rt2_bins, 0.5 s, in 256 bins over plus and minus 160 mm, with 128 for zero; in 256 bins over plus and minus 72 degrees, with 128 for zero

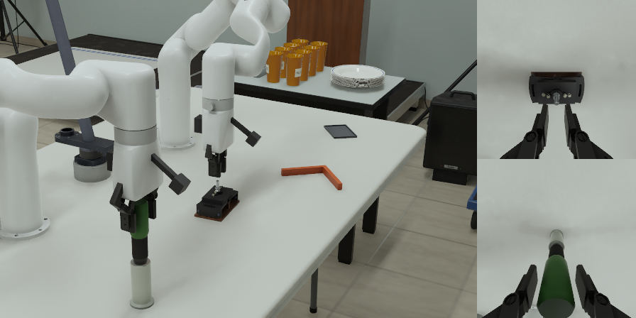R 483 -446 195, -1 0 -100, 0 -100 0, 56. L 403 -10 121, 0 0 -100, 12 -99 0, 24. Camera 1199 -1410 786, -43 82 -37, 88 47 2

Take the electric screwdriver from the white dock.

0 128 128 124 128 128 128 210 128 128 128 128 128 128 187
